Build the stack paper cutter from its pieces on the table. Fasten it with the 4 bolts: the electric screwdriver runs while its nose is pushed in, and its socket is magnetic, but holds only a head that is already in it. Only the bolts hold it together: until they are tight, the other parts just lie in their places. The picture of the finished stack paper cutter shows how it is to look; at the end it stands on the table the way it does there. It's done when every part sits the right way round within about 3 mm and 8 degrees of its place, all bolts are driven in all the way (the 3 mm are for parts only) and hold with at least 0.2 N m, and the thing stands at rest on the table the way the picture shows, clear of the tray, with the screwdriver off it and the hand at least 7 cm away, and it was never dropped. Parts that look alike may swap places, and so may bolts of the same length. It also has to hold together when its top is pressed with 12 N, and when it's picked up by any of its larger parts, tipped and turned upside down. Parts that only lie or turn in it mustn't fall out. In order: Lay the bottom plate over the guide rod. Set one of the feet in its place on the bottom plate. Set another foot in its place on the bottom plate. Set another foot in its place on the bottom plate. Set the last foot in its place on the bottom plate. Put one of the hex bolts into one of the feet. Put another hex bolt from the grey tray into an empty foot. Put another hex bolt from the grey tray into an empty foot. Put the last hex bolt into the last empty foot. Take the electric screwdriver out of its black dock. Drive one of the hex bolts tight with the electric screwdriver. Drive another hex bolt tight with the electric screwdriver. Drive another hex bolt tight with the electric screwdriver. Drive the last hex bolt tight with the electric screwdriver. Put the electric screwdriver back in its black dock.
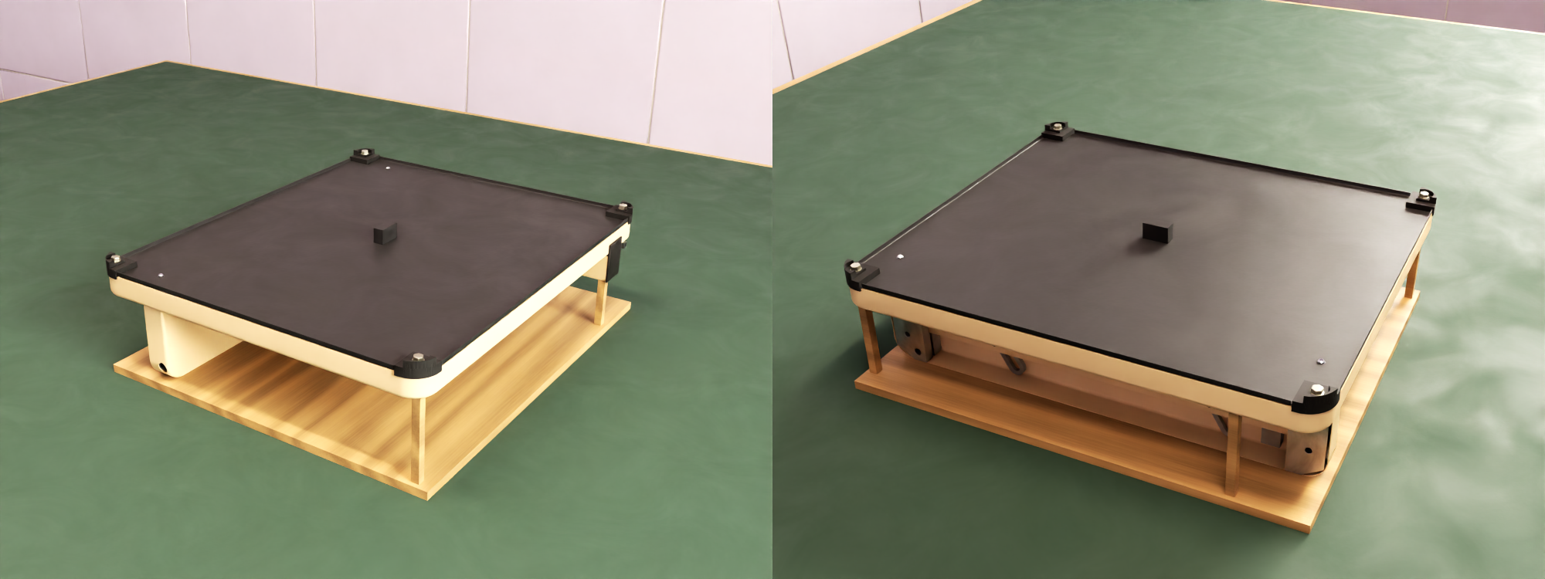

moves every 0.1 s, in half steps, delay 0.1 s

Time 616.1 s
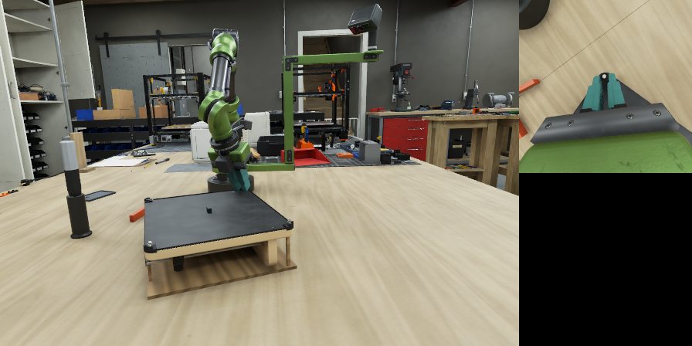C511 R487553458522588541590498456014e477455497

hold
hold
hold
hold
hold
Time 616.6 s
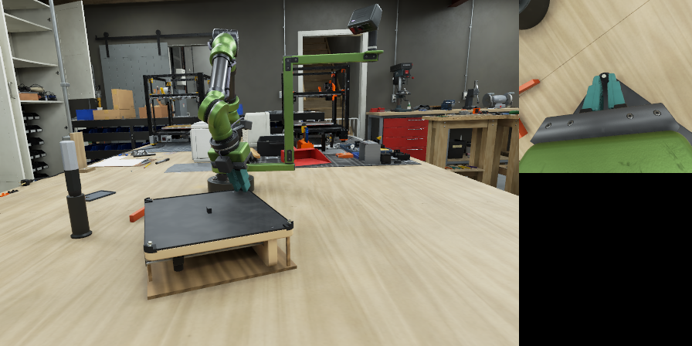C511 R487553458522588541590498456014e477455497

hold
hold
hold
hold
hold
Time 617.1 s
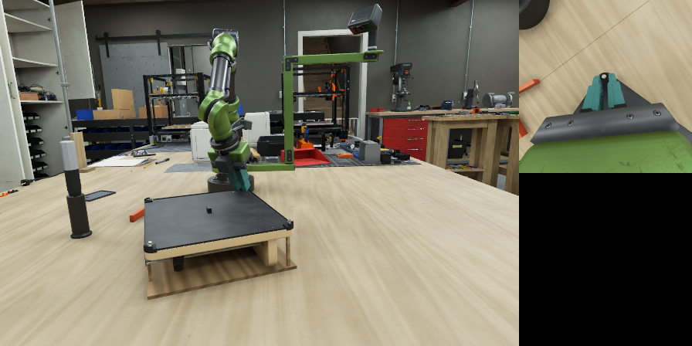C511 R487553458522588541590498456014e477455497

hold
hold
hold
hold
hold
